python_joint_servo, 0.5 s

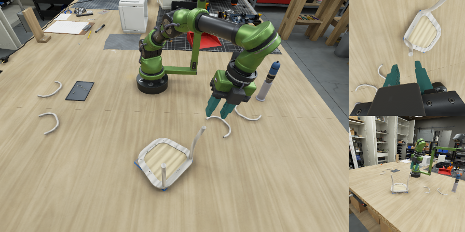R joints -28 46 10 37 -66 134 -20, 459 237 271, -2 -21 -98, 5 -98 21, 35. Camera 835 110 656, -68 1 -73, -2 100 3
arm.servo_j([-0.488, 0.795, 0.168, 0.643, -1.155, 2.338, -0.356])
arm.gripper.move(0.035)

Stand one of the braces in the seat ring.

arm.servo_j([-0.393, 0.815, 0.327, 0.885, -0.772, 2.109, 0.008])
arm.gripper.move(0.026)
